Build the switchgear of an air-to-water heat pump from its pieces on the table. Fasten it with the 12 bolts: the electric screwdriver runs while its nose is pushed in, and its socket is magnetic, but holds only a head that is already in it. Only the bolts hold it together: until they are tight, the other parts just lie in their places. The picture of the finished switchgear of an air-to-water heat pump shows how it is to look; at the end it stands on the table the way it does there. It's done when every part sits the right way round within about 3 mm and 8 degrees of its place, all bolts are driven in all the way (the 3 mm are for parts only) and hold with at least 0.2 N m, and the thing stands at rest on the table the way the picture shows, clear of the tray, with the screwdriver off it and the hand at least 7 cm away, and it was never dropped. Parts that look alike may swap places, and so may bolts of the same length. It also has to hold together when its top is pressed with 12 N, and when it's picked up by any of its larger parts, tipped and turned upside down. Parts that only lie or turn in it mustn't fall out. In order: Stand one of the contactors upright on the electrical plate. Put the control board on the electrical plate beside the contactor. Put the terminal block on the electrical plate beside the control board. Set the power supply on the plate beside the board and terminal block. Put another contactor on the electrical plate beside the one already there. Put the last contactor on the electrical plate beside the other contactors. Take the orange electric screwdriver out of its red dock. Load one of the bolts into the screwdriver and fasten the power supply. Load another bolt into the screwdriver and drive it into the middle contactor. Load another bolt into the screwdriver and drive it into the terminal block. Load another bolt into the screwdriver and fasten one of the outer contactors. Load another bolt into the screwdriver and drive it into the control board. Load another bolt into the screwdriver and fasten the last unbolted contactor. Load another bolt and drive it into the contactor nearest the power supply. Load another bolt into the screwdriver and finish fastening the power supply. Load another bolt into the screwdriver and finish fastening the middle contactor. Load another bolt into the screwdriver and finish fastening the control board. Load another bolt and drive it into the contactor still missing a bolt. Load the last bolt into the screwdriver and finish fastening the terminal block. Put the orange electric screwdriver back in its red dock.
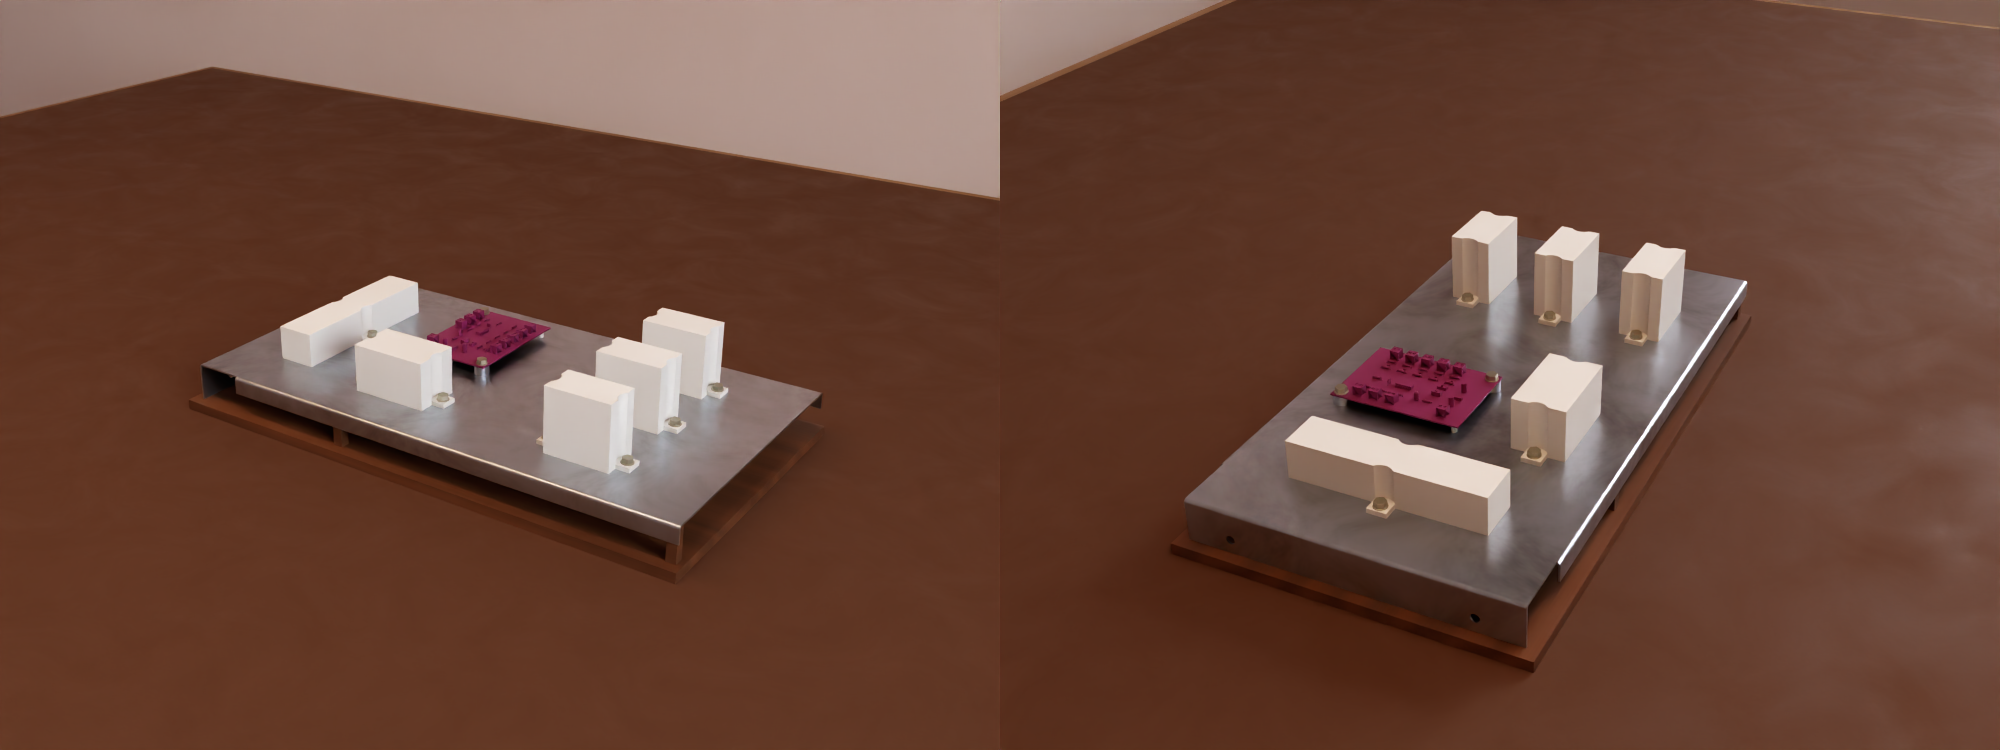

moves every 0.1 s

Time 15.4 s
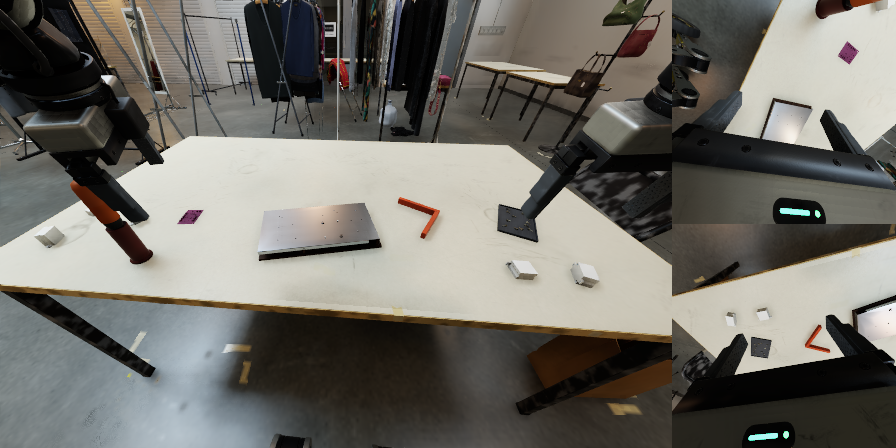C540 R581544310510597520401508509110e624518254 L429544325492597524475475594110e380514270 E505540

R516500508502500499500
R507500504
hold
hold
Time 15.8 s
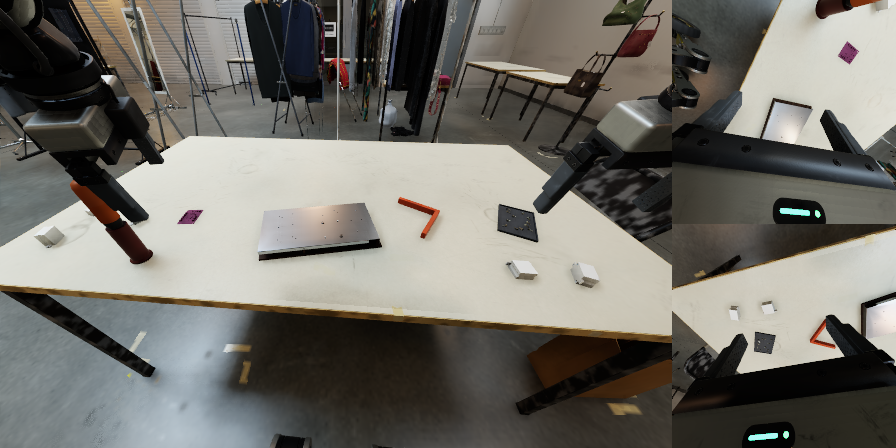C540 R585544312511597522401509509110e625519252 L429544325492597524475475594110e380514270 E505540

hold
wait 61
B500500501
R499500501 L498500499 B500500506
R496500504500499500500 L495500497500498500500 B500500514
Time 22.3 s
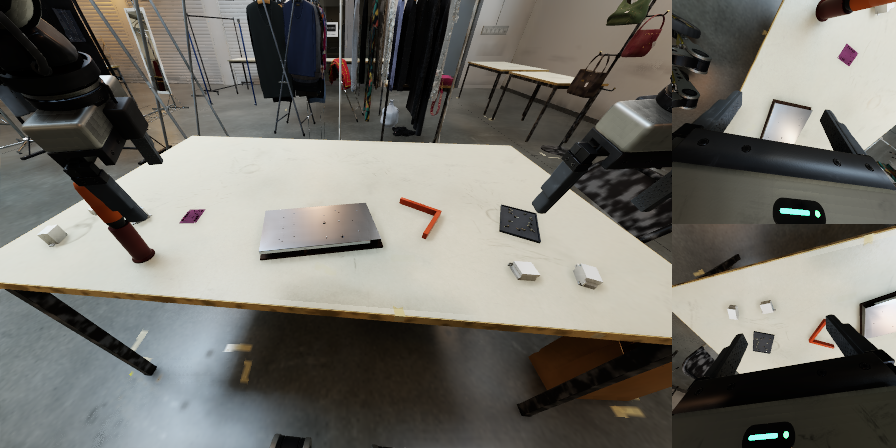C540 R585544313511597522401509509110e625519252 L429544325492597523475475594110e380514270 E505540

R491499508500498500500 L491500494500497500500 B500500523
R489499510500497500500 L488500492500497500500 B500500531
R488500510500496500500 L487500491500497500500 B500500538
R488500510500496500500 L488500491500497500500 B500500545
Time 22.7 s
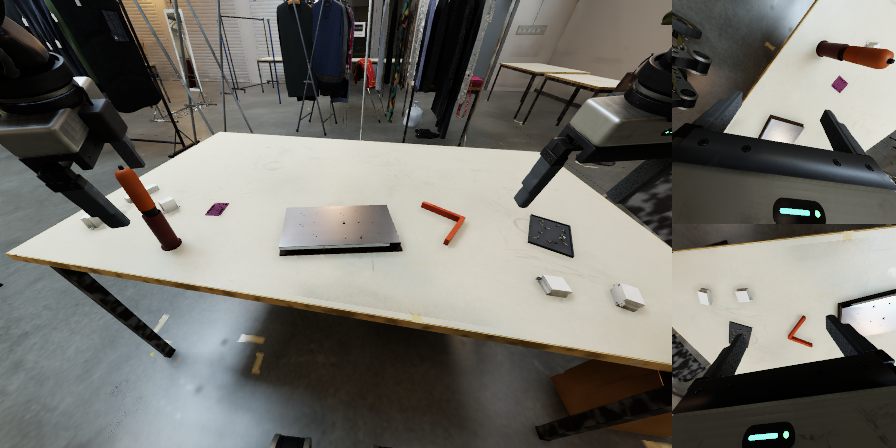C540 R580544317509597522400509504110e623517255 L424544322491597523470475592110e379517268 E505540

R489500509500497500500 L488500491500497500500 B500500552
R489500509501497500500 L488500491500496500500 B500500559
R489500508501497500500 L489500491500496500500 B500500564
R490500507500497500500 L491500492500497500500 B500500569
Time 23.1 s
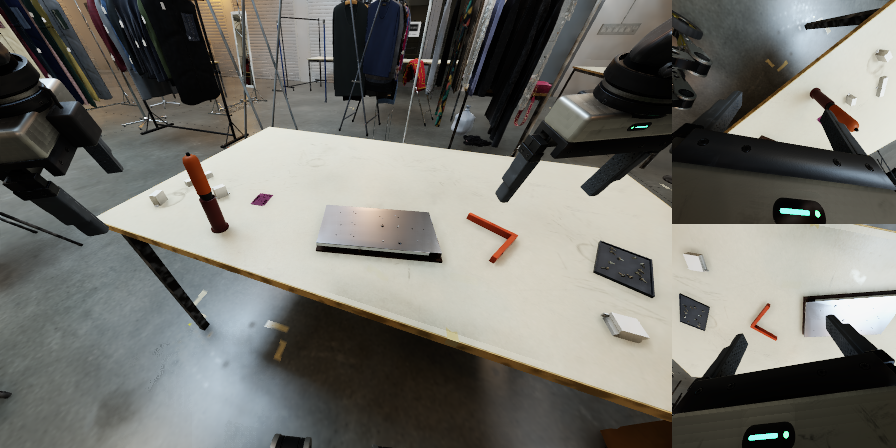C540 R575544321508597523400509499110e621516258 L419544318490597523465475590110e377519264 E505540

R491500506500497500500 L492500493500498500500 B500500573
R492500505 L493500494500498500500 B500500577
R494500505500498500500 L494500495 B500500579
R495500504 L495500496500499500500 B500500581
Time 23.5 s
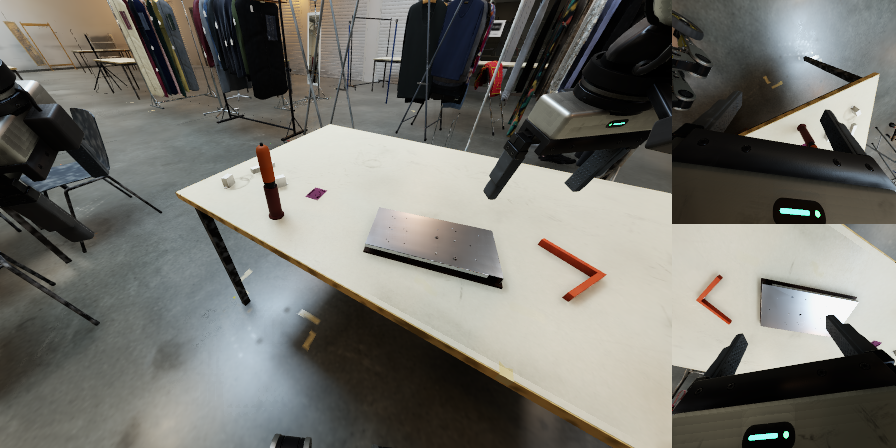C540 R572544323508597523400509496110e620516261 L416544315490597523463475589110e375521262 E505540

R497500502 L497500497499499500500 B500500582
R498500501 L498499498 B500500582
R499500501 L499500499500499500500 B500500581
R500500500 L500500500 B500500579
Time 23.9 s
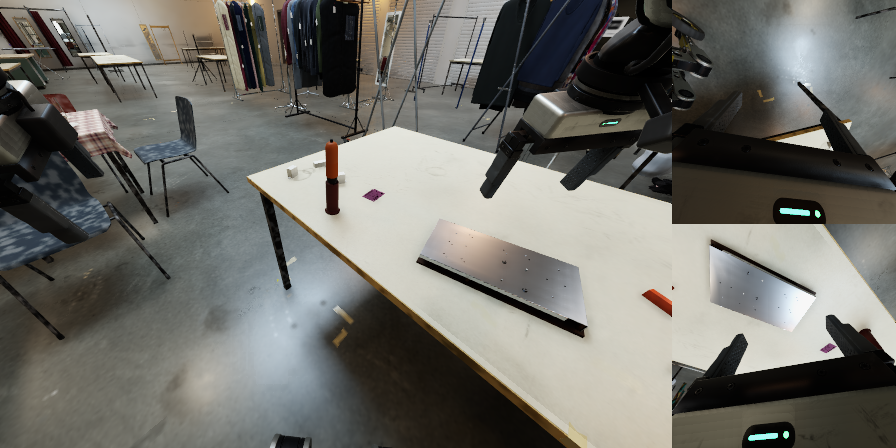C540 R571544323508597523400509496110e619515262 L415544315490597522462475589110e375522261 E505540

R502500499 L502500501500500501500 B500500576
R503500498 L503500503500501501500 B500500573
R504500497500501500500 L504500504500502500500 B500500569
R505499496 L505500504 B500500565
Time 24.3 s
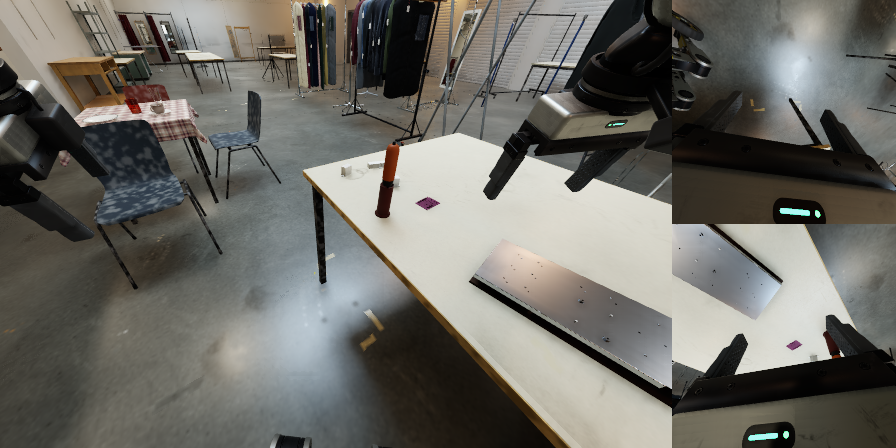C540 R573544322508597523400509496110e619516262 L417544316490597523463475590110e375521261 E505540

R507499495500502500500 L507500505500502500500 B500500559
R509500494500503500500 L508500506500502500500 B500500553
R510500493500503500500 L509500507500503500500 B500500546
R510500492500503500500 L510500508500503500500 B500500539
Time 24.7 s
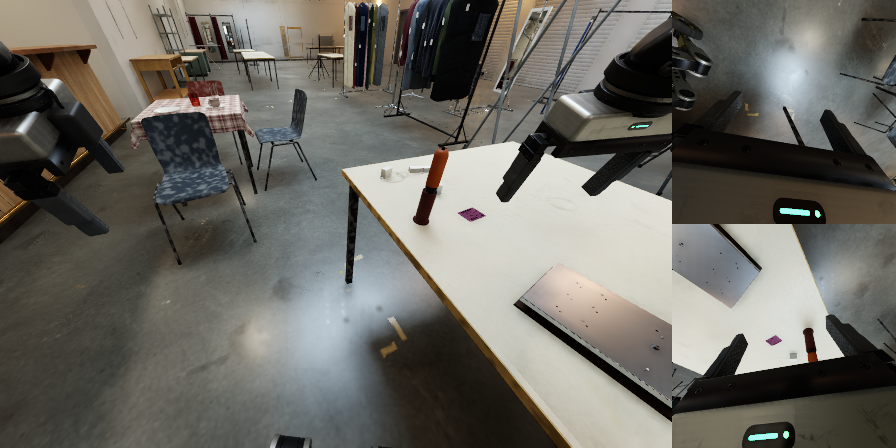C540 R577544320509597522400509500110e621516260 L420544319490597523467475591110e376520263 E505540

R511500491500503500500e506500487 L511500509500503500500 B500500531
R512500491500503500500 L512500509500503500500e506491509 B500500523
R512500490500503500500 L512500509500503500500 B500500515
R512500490500504500500 L513499509500504500500 B500500507
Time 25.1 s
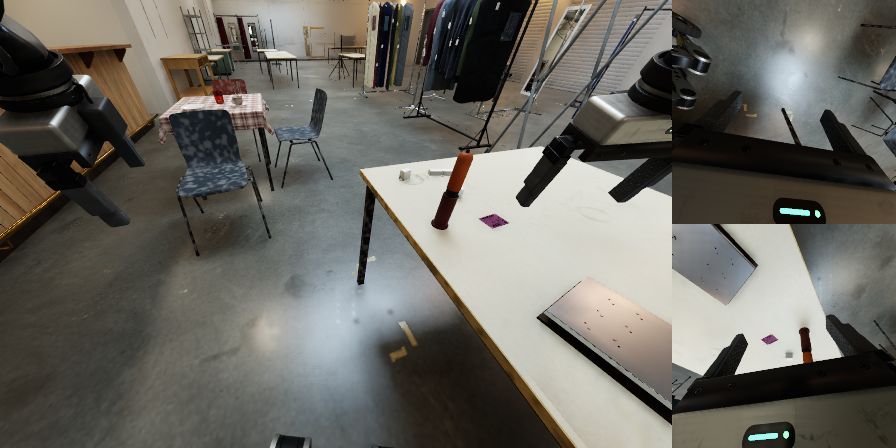C540 R582544316510597522401509505110e623517256 L425544323492597523471475592110e378516266 E505540

R511500490500504500500 L513500509500504500500 B504500501
R510500491500503500500 L511500508500503500500 B512500499
R507501495 L507500506 B523500500
L503501503500501500500 B533500501
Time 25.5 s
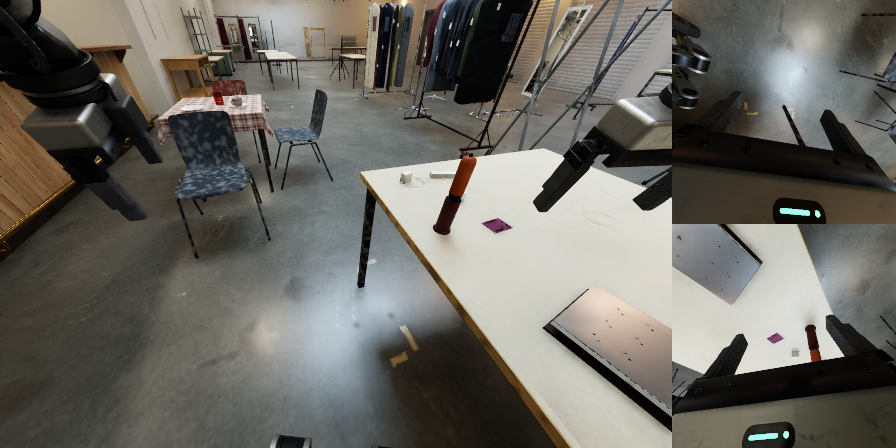C540 R585544312511597522401509509110e625518250 L429544325492597523474475593110e380514268 E505540

B542500500
L500501501 B549500500
B556500500
L500500501 B561500500
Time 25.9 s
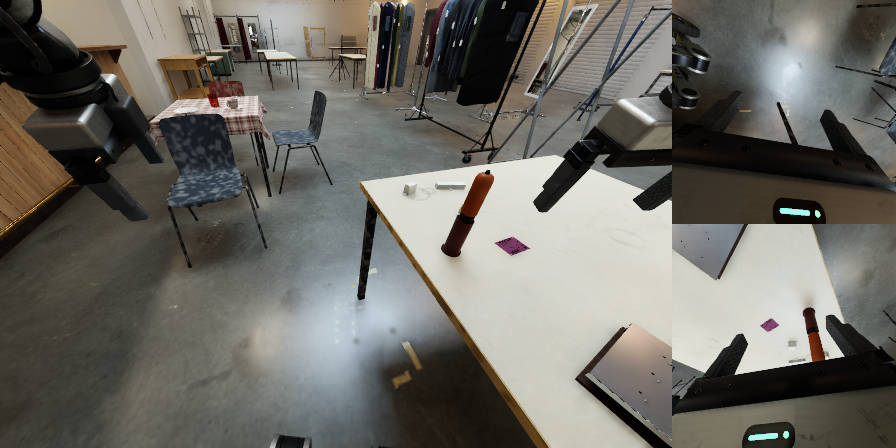C540 R585544312511597522401509509110e625518249 L430544325493597524475475594110e380514266 E505540

B565500500
B567500500
B567500500
B566500500
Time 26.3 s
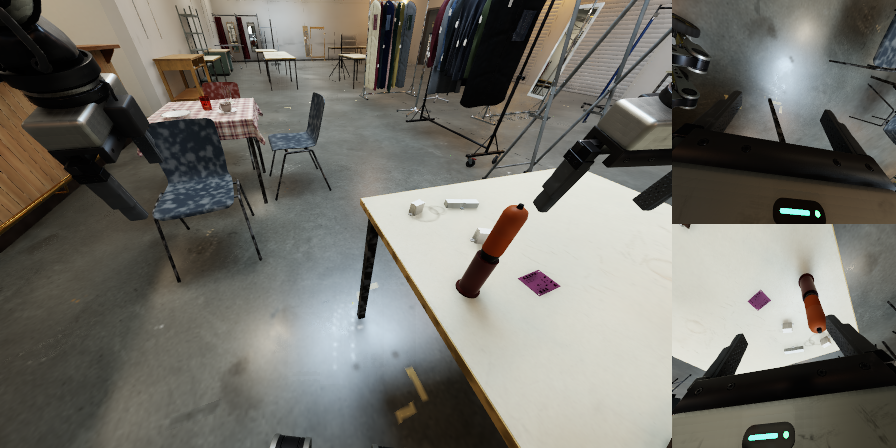C540 R585544312511597522401509509110e624518248 L430544325493597524475475594110e380514266 E505540

B563500500
B559500500
B554500500
B547500500
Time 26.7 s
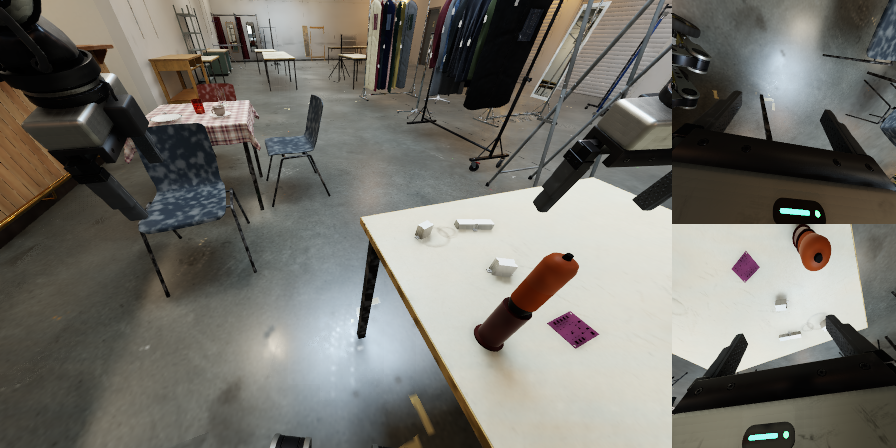C540 R585544312511597521401509509110e625518249 L430544325493597523475475594110e380514267 E505540

B539500500
B530500500
B521500500
B510500500
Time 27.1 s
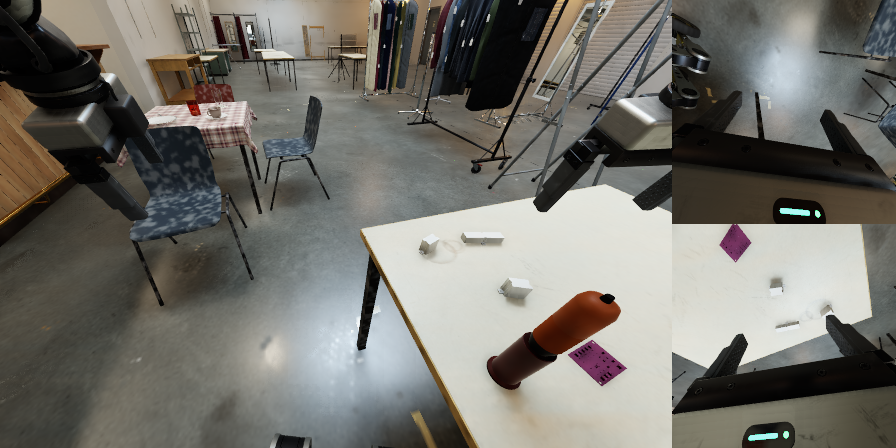C540 R585544312511597521401509509110e625518251 L430544325493597523475475594110e380514269 E505540

B502500498
R502499496501501500500 L502499500 B499500492
R506500494500502500500 L506500504500502500500 B500500483
R510500492500503500500 L511501508500503500500 B501500474
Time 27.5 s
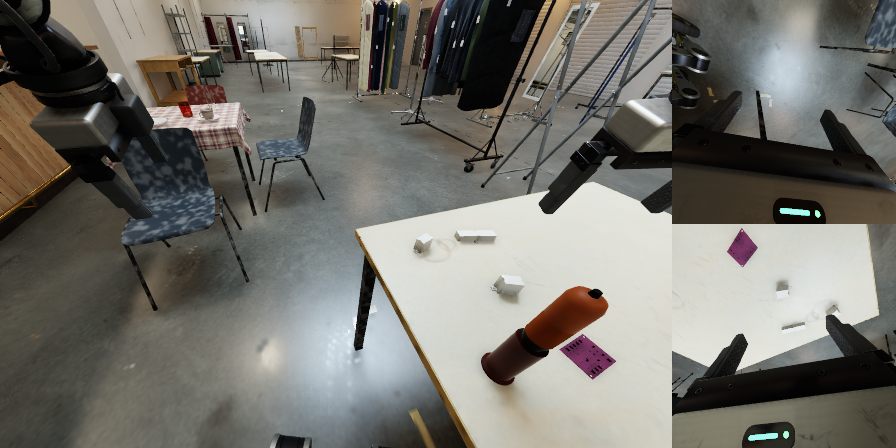C540 R587544311511597521401509511110e625519252 L431544327493597524477475594110e381513269 E505540

R512500489500504500500 L514500509500504500500 B501500466
R512500488500504500500 L515499508500504500500 B500500458
R511500488500503500500 L514500507500504500500 B500500451
R510500489500503500500 L513500507500503500500 B500500444
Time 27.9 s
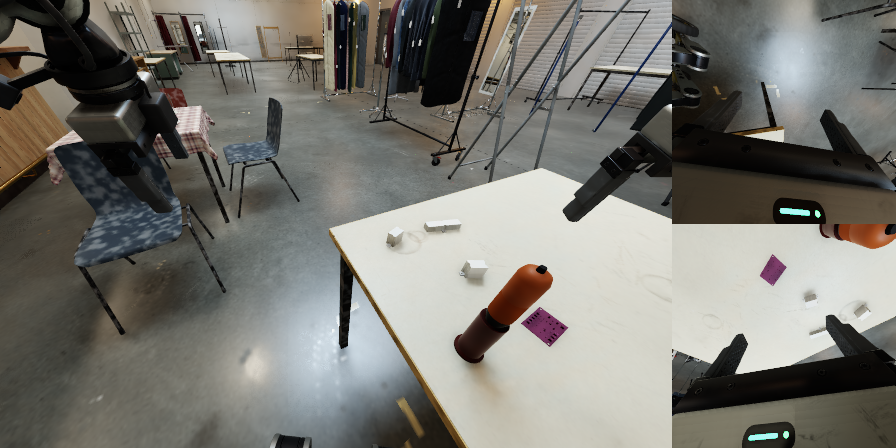C540 R592544306512597521402509516110e627521248 L437544330494597524482476595110e383511273 E505540

R509500490500503500500 L512500507500503500500 B500500438
R509500490500503500500 L512500506500503500500 B500500433
R508500491500503500500 L510500505501503500500 B500500429
R506500493500503500500 L509500505501502500500 B500500425
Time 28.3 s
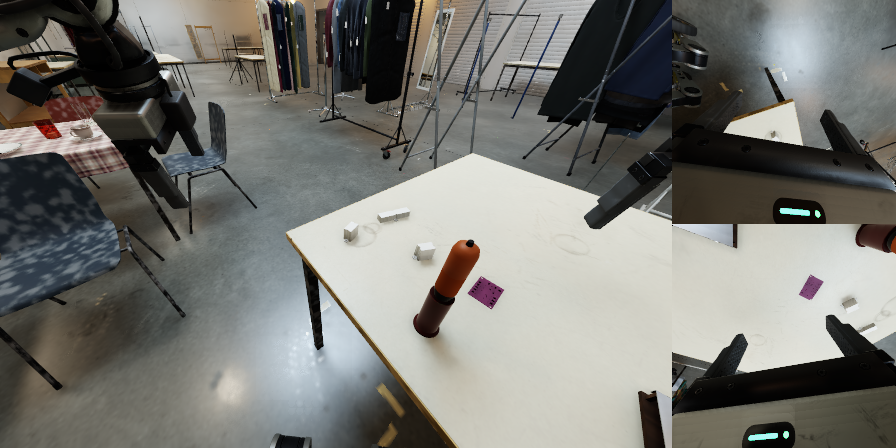C540 R595544302513597521403509521110e628523244 L442544333495597524486475596110e386510276 E505540

R505500494 L508500504500502500500 B500500422
R505500494499501500500 L507500503 B500500420
R504500495499501500500 L505500502500501500500 B500500418
R502500497500501500500 L503500501 B500500418
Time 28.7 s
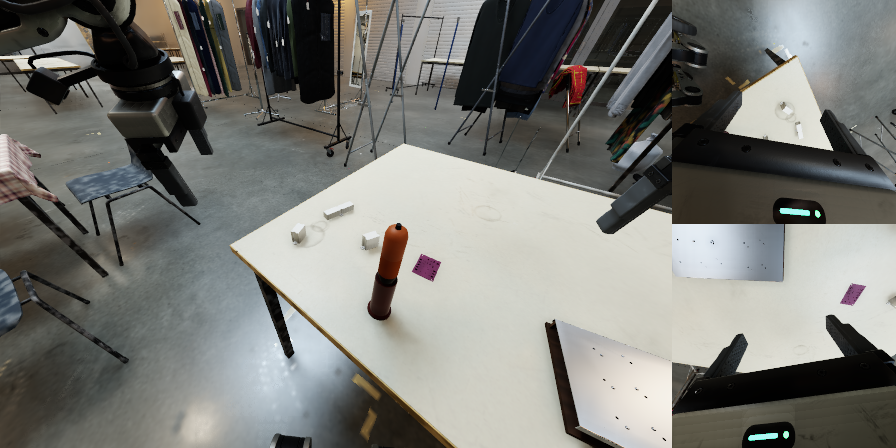C540 R597544299513597520403509523110e628524242 L445544334496597524488476596110e388509278 E505540

B500500419
B500500421
R499500502 L498499499 B500500424
R497500503 L496499499 B500500427
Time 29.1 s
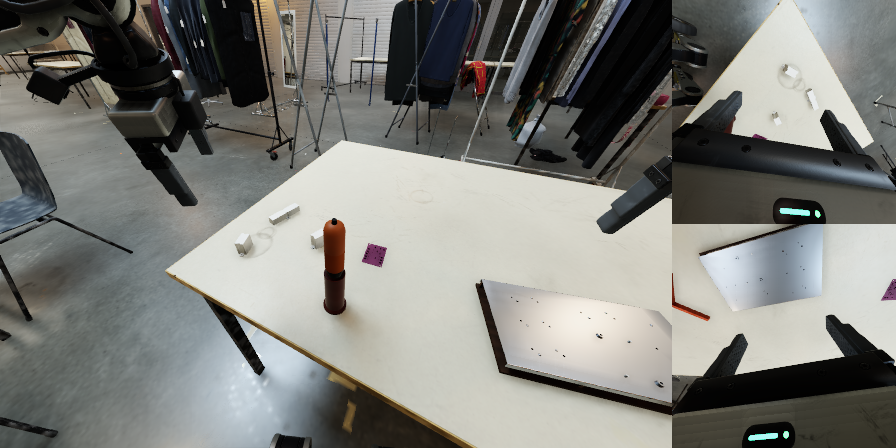C540 R597544300513597520403509523110e628524242 L444544334496597524488476596110e388509278 E505540

R496500504500499500500 L494500498501499500500 B500500431
R495500505500498500500 L493500497501498500500 B500500436
R494500507500498499500 L492500496500498500500 B500500442
R493500508500497499500 L491500495500498500500 B500500449
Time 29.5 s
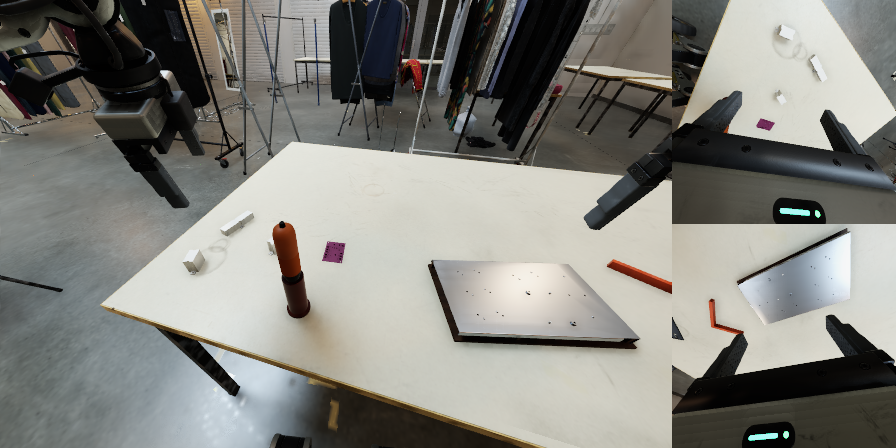C540 R595544302514597521402509520110e628523243 L441544333495597524486475596110e387510277 E505540

R492500509500497500500 L489500494500497500500e493500491 B500500456
R492500510500497500500 L488500494500497500500 B500500463
R491500511500497500500 L488501493500497500500 B500500471
R489500511500497500500 L487501493500496500500 B500500479
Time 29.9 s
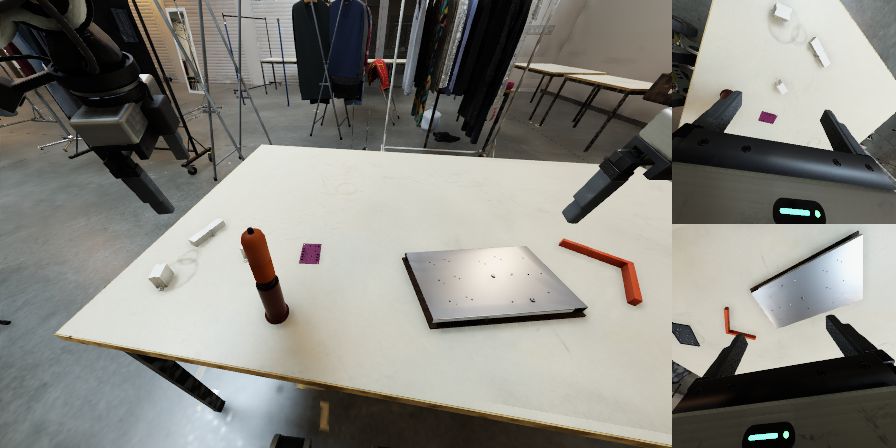C540 R591544307512597521402509515110e627521246 L436544330494597524481475595110e384511274 E505540

R488499511500497500500 L486500492500496500500 B500500488
R488499511500496500500 L485500491500496500500
R489500511500496500500 L486500492500497500500
R492500508500497500500 L490500494500498500500
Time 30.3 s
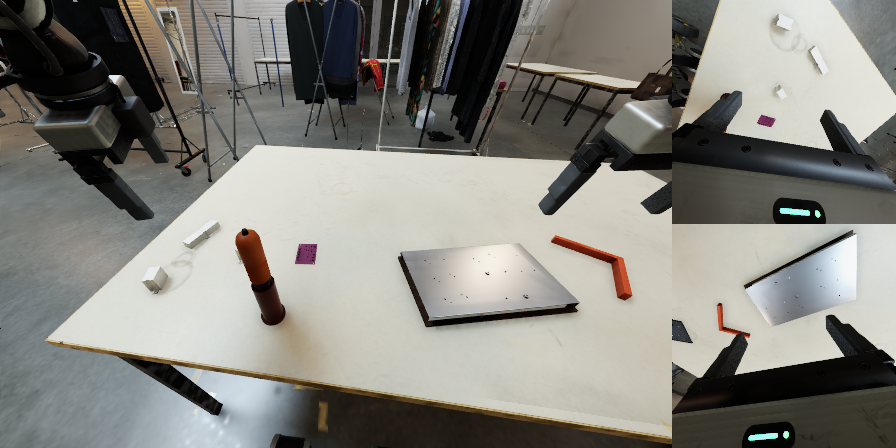C540 R586544312511597522401509510110e625519251 L430544326493597524476475594110e381513271 E505540

R496500504 L496500497
L499500498499499500500
hold
R500500500
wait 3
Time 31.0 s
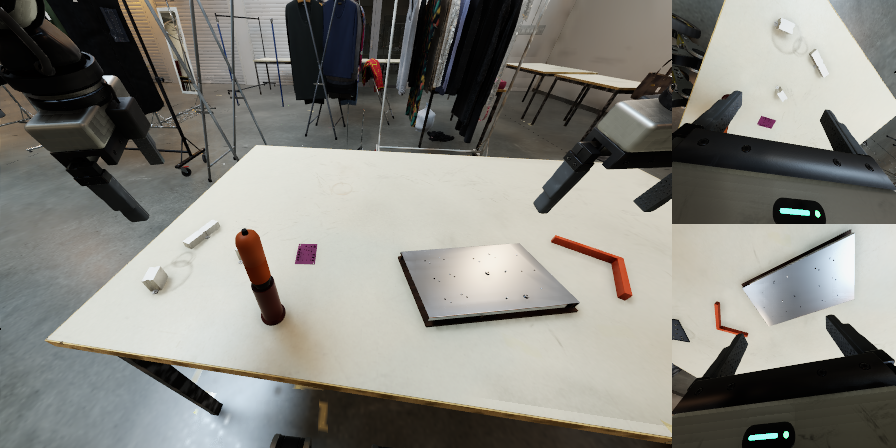C540 R585544312511597522401509509110e625519252 L430544325492597523475476594110e380514270 E505540

hold
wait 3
B507500498
R501500499 L502500501 B521500495
R503501499500501500500 L504501504500501500500 B537500492
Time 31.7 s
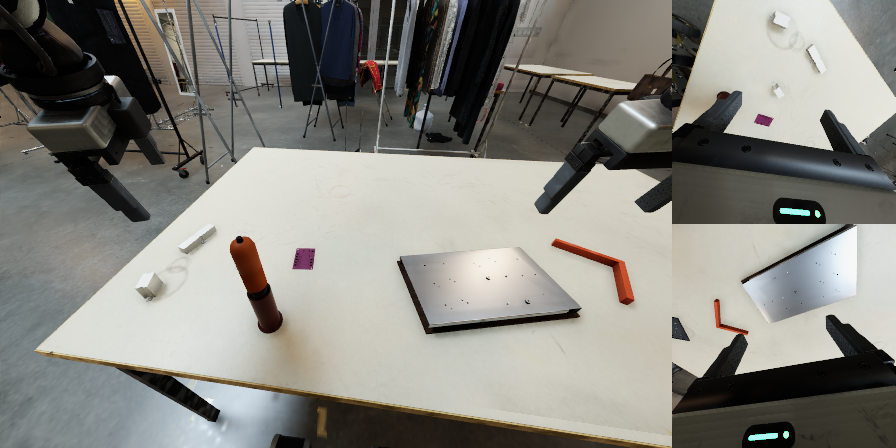C540 R586544312511597522401509510110e625519251 L430544326492597524475475594110e380514268 E505540

R504502499 L505501506 B548500489
R504501498499501500500 L504501504500501500500 B551499488
R503500498 L503500502500501500500 B546499489
R501499499 L501500500 B534500492
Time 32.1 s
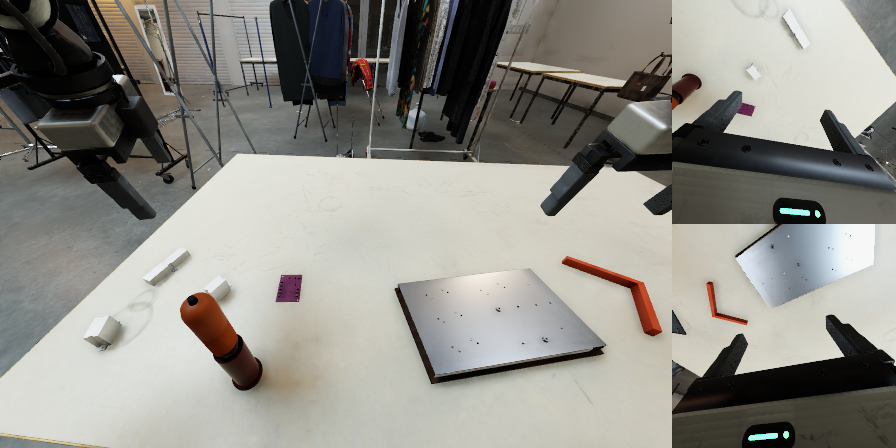C540 R587544311511597521401509511110e625519249 L432544327493597523477475594110e381513268 E505540

R498499500 L497499497 B518500496
R495499501501499500500 L494499495500499500500
R496499502 L495499495500498500500
R497499503500499500500 L497500497
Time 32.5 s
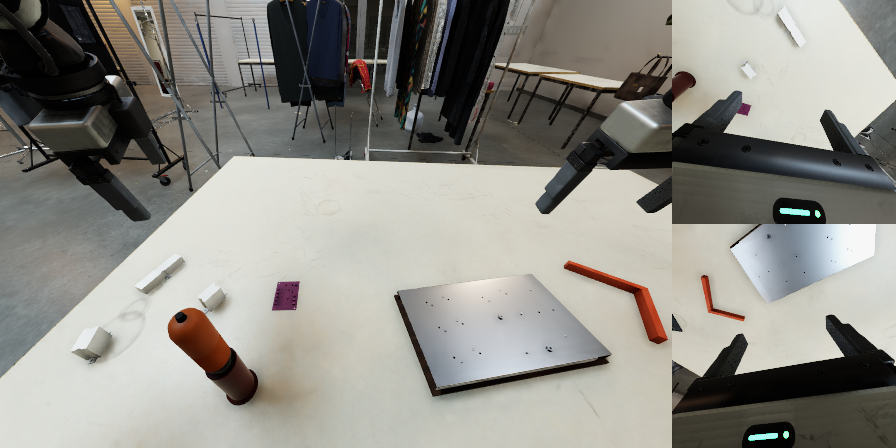C540 R586544312511597522401509510110e625519252 L430544326492597523475476594110e381514271 E505540

L498500499
hold
hold
hold
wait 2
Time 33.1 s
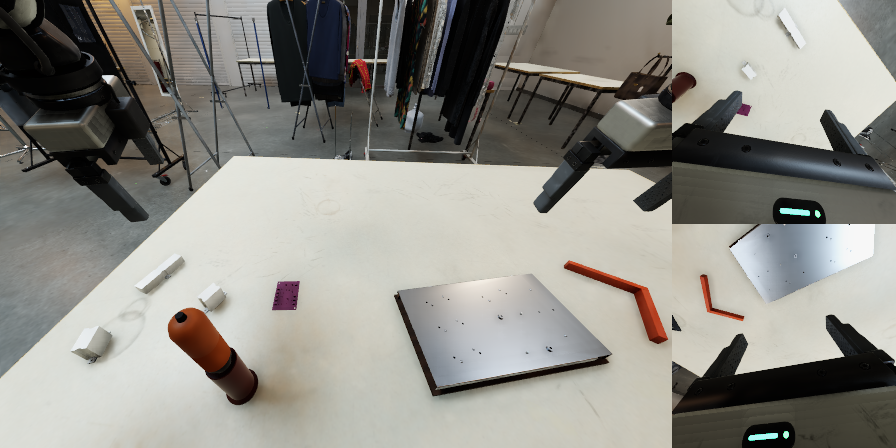C540 R585544312511597521401509509110e625519252 L430544325492597523475476594110e380514270 E505540

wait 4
E494501
E472503
E440507
E407512
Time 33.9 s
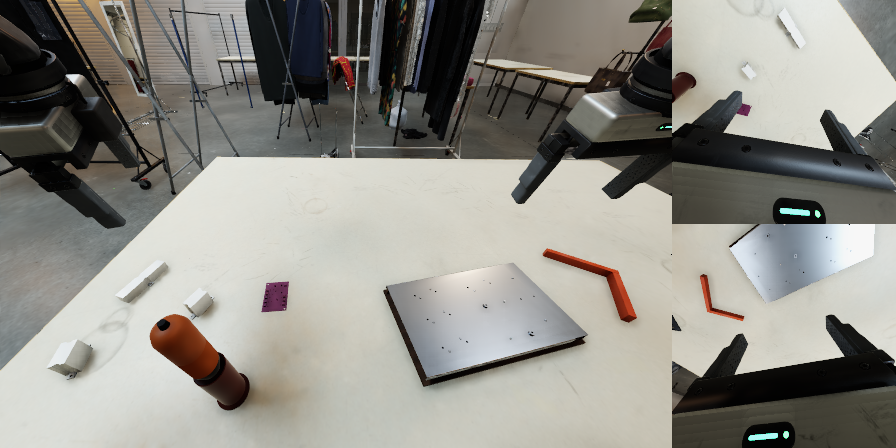C541 R577544321509597523400509499110e622519265 L420544318490597522466476591110e377514258 E499541

E383515
E374516
E380515
E403512
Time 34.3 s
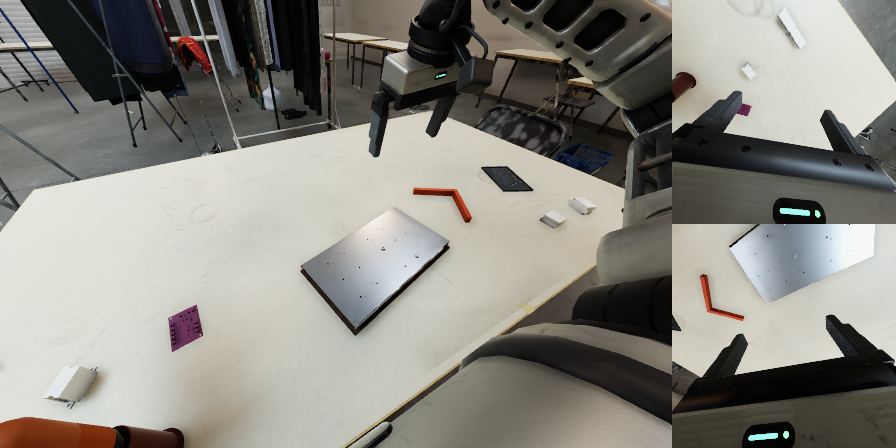C545 R522542347497597524414509450110e589517321 L387543268480597514425476562110e380513194 E469544

E437508
hold
hold
hold
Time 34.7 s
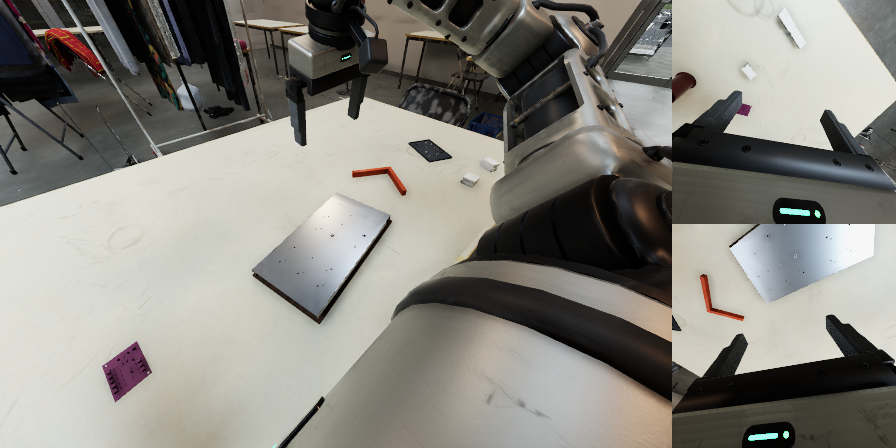C546 R497542349492597523426509433110e567517338 L382542243478597510414476545110e390512169 E457546

hold
hold
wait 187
R503501501500502501465
R509503502500506503500
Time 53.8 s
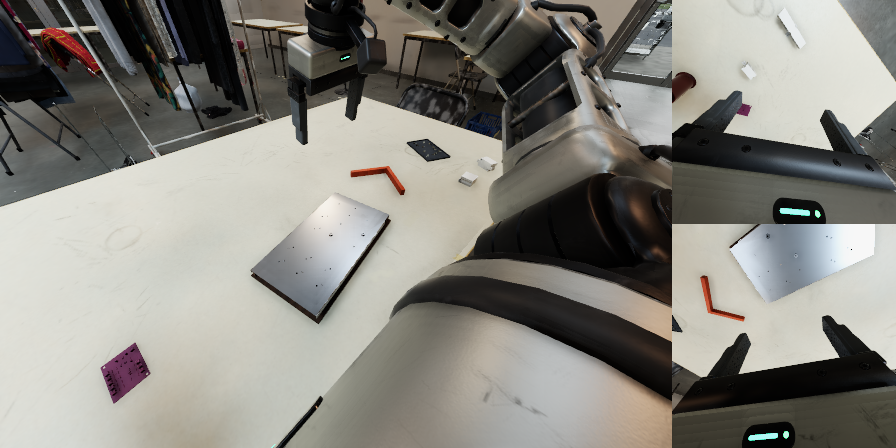C546 R497542350491597523425508435086e568517339 L382542243478597510414476544110e391512169 E457546

R518507505501513506500
R529511509501521509500
R538514512501526512500
R543515513500529514500
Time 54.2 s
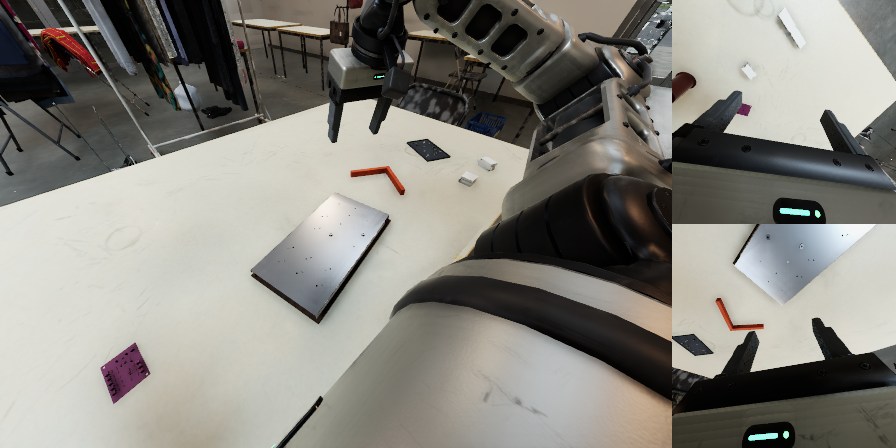C546 R511547354485595528407496463075e582524332 L382542243478597510414476544110e390512169 E457546

R544516512499530515500
R543516512499530515500
R542516512498529516500
R543515513498529516500e530523455
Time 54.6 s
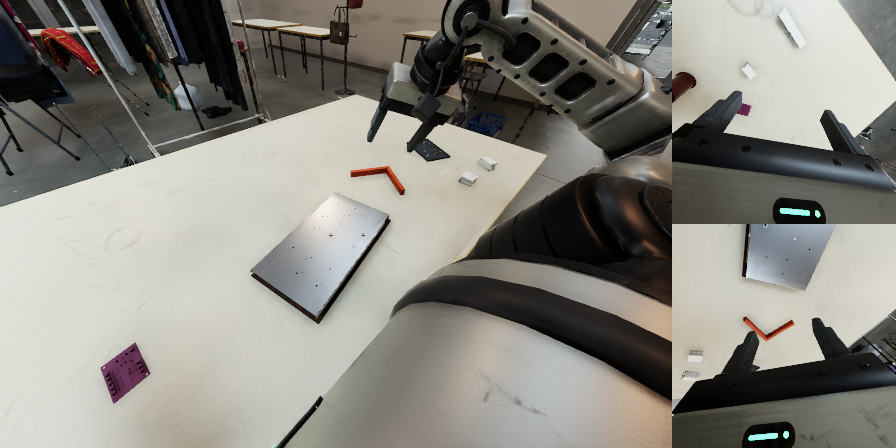C546 R530554359476591535404472507075e600533314 L382542243478597510414476544110e390512169 E457546

R544515513497528517500
R543516512496528518500
R544516512495528518500
R544515512495527518500e509520462
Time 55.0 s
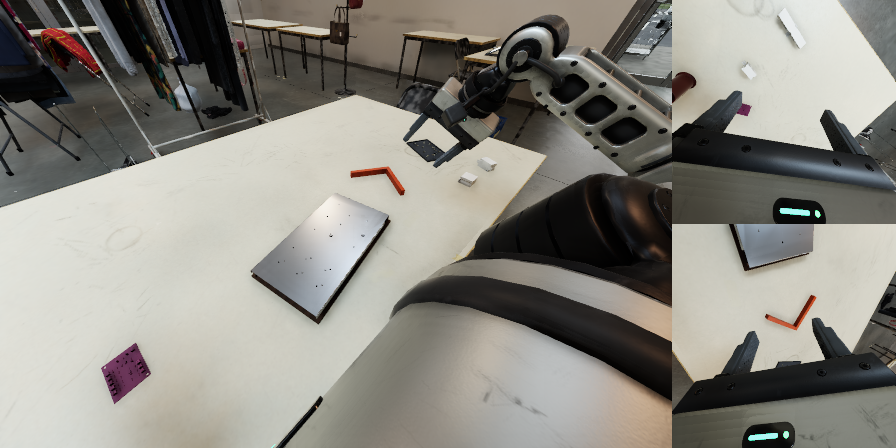C546 R549561365468586541427451547075e609543294 L382543243478597510414476544110e390512169 E457546

R544515512495527519500
R543514512494526519500
R544514512493525520500e500516477
R544515512493525520500
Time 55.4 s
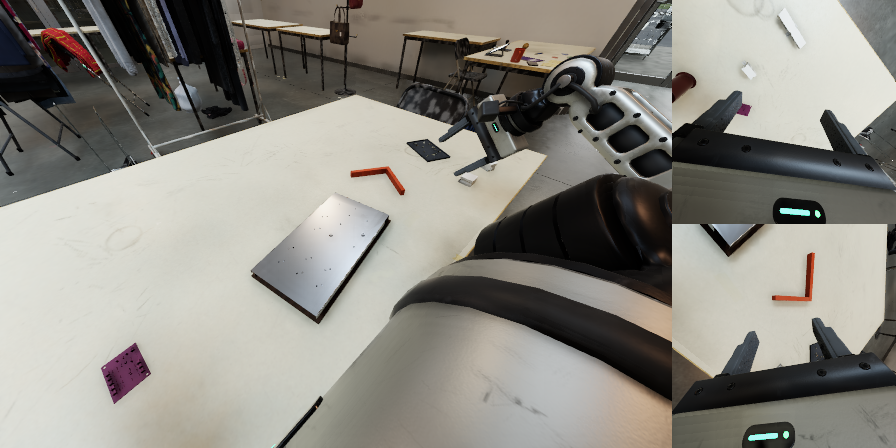C546 R568568370460579547468440573075e610550281 L382542243478597510414476544110e390512169 E457546

R545515512492525521500e497516487
R544516512491524521500
R544517512491524522500
R544516512491523522500e496510501
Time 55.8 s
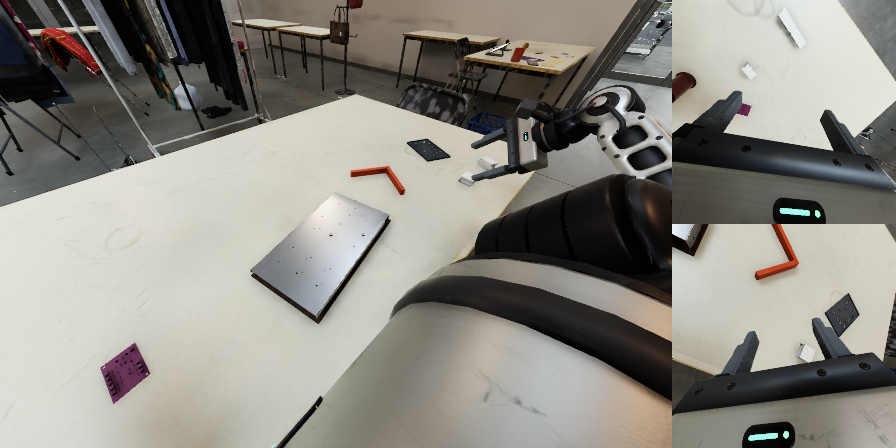C546 R588575375454571553517449584075e609555277 L382542243478597510414476544110e390512169 E457546

R544515511490522522500
R543515512489521523500
R544515512489521523500
R544515512488520523500e496499523
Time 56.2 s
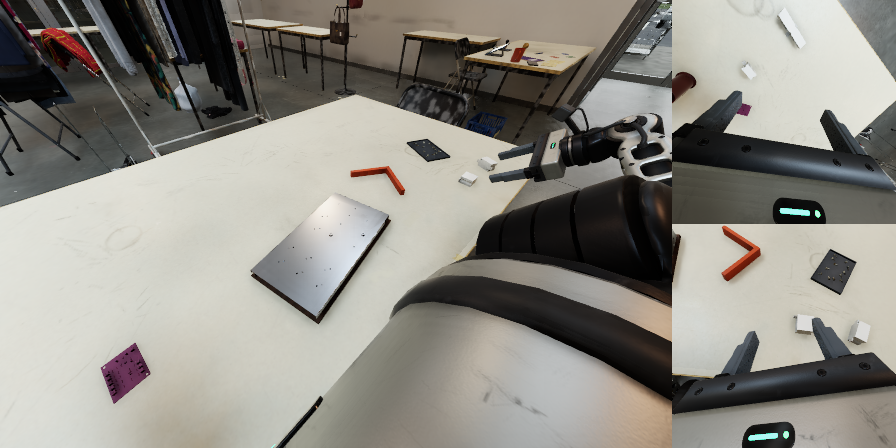C546 R607581380447563557557476579075e608557282 L382542243478597510414476544110e390512169 E457546

R538515512489518521500
R526517514492514516500
R513518514494509510500
R501517512497504505500
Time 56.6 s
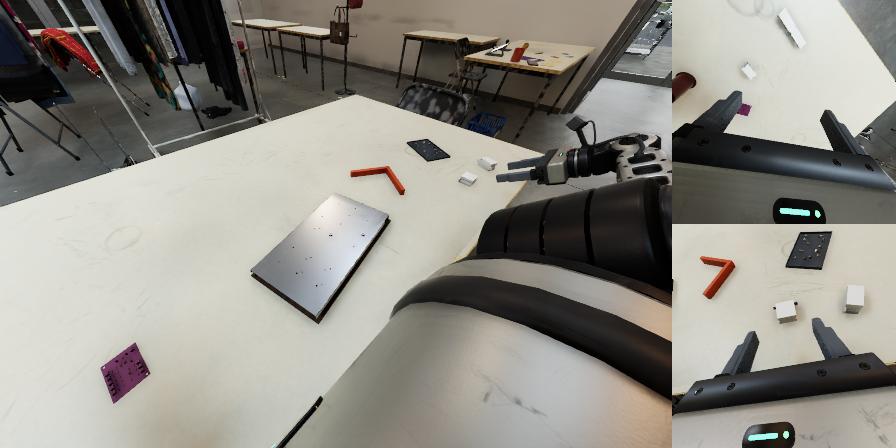C546 R617589386444557560573500569075e605556294 L382542243478597510414476544110e390512169 E457546

R495513509
R496508506
R498503503
hold
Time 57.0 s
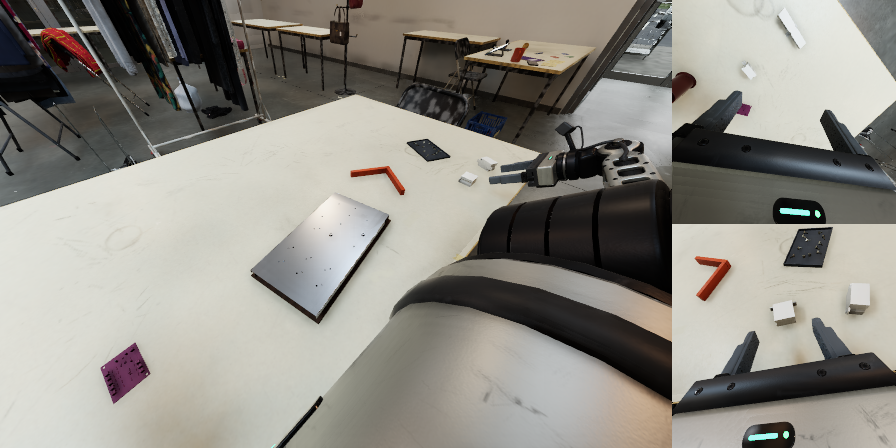C546 R615591388444557560573500568075e604557297 L382542243478597510414476544110e390512169 E457546

hold
hold
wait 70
R499502501500500500481
R497504503
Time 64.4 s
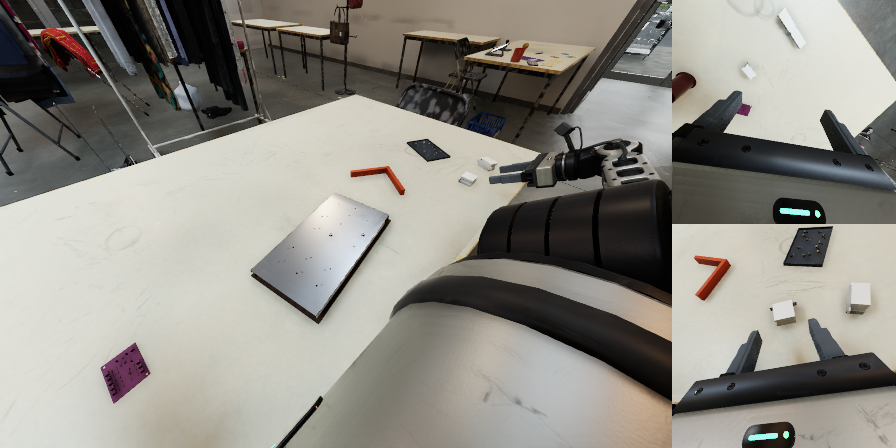C546 R615592389444557560573500568056e604557297 L382542243478597510414476544110e390512169 E457546

R494507507
R491511512
R488513514
R487512514
